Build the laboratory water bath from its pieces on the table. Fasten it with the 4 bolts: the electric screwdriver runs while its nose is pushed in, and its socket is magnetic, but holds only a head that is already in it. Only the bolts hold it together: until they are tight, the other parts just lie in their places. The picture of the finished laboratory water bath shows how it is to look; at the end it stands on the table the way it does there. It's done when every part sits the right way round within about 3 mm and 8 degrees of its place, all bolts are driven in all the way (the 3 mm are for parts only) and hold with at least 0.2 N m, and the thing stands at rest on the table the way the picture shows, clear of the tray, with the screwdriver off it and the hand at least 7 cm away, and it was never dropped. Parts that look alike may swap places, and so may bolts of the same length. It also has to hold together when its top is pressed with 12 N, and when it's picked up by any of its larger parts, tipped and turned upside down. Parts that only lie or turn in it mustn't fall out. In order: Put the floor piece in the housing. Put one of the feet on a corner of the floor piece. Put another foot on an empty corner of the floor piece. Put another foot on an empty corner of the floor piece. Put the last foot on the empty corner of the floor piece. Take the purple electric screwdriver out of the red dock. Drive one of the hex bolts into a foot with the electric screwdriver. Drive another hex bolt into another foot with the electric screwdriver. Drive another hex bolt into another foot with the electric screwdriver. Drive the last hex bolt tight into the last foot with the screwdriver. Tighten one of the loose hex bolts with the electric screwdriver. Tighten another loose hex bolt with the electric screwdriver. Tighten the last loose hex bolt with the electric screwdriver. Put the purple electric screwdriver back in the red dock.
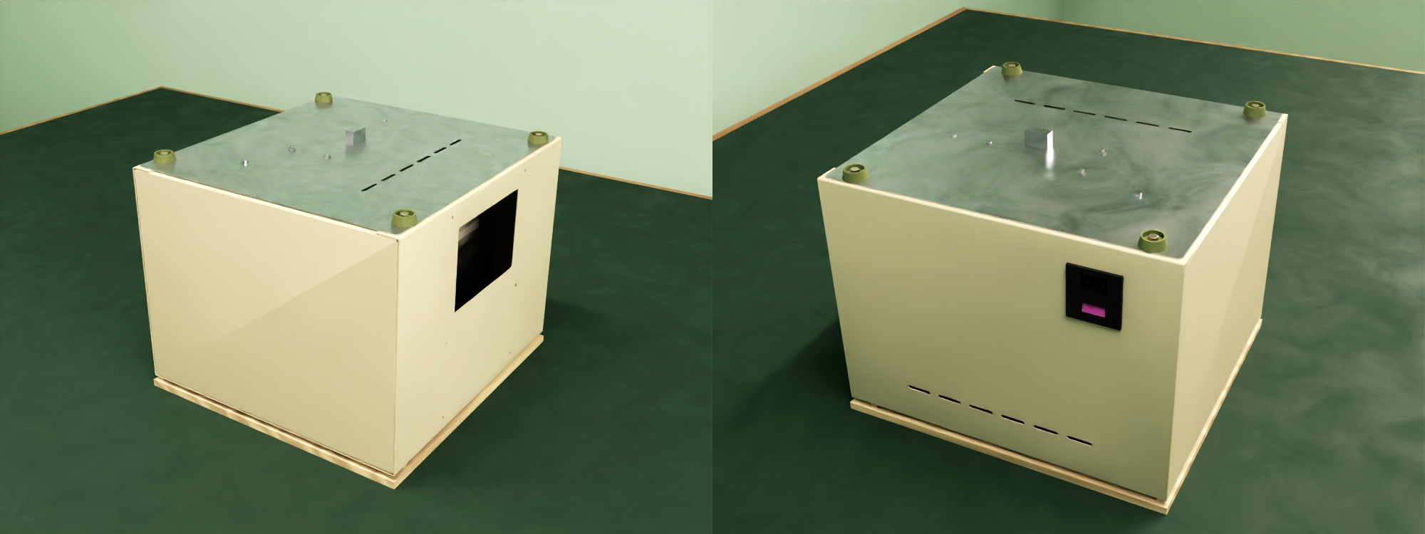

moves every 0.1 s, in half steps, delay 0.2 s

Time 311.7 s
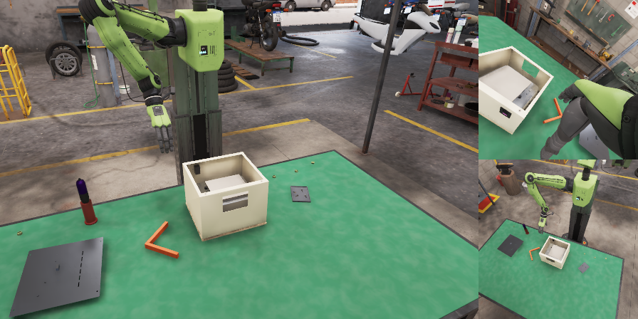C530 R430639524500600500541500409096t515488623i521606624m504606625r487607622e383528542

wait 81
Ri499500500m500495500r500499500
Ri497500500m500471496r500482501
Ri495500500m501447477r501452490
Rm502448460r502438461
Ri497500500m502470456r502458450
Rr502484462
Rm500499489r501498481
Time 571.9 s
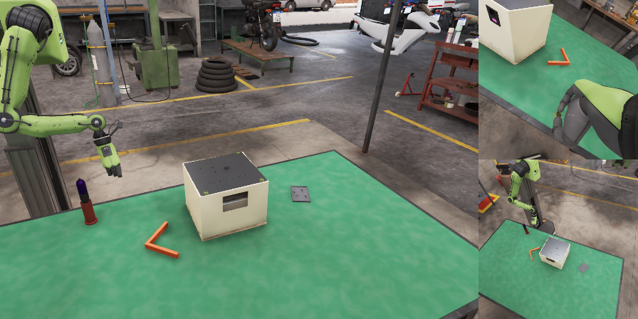C530 R379680536500596527547524415004t517533606i519560608m507544568r490542561e299617518

R572466494490482493500
R574466492490482493500
R572468491490484493500
R572470488490486493500
R572470488489486494500
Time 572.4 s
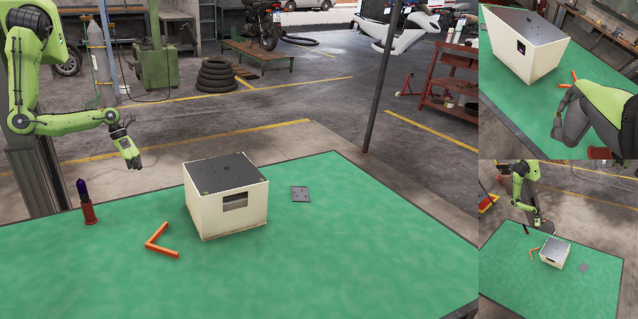C530 R397672534502598519561514422004t517533606i519560608m507544568r490542561e310618518

R572470488490486496500
R571472486490486496500
R572474485490486496500
R572476485492486497500
R574478486490486499500
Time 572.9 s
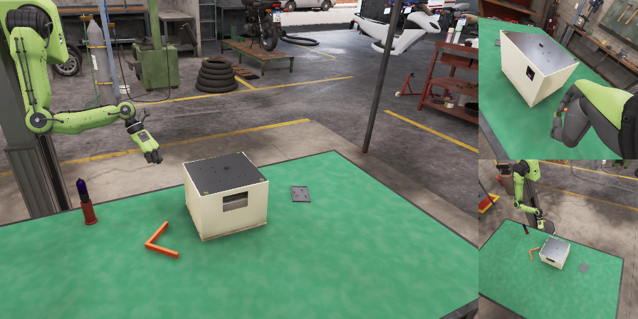C530 R417664530504599510572504431004t517533606i519560608m507544568r490542561e325618520

R575484488492486500500
R571494489491488503500
R565500492493488504500
R552502493496490504500
R537504495497494503500
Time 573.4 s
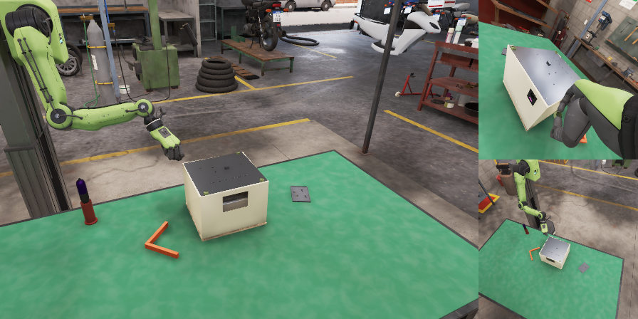C530 R437660527503600503581499441004t517533606i519560608m507544568r490542561e342615526

R520502497499496501500
hold
hold
Rt501501500
hold
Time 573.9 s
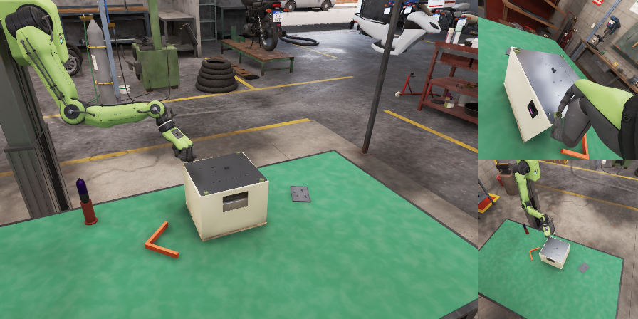C530 R446661526500600500584500446004t517533606i519560608m507544568r490542561e351613530

hold
Rt500501499
hold
hold
hold
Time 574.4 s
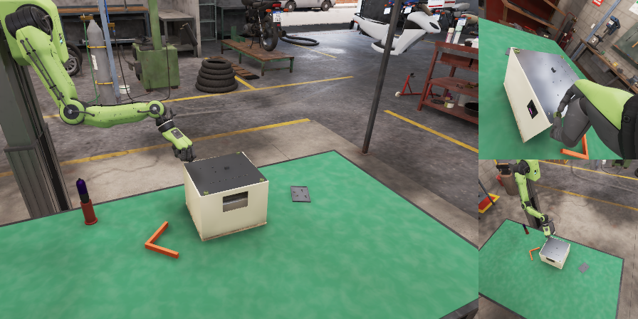C530 R446661526500600500584500446004t518532607i519559607m507544568r490542561e351613530

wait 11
Rt499501499
hold
hold
hold
hold
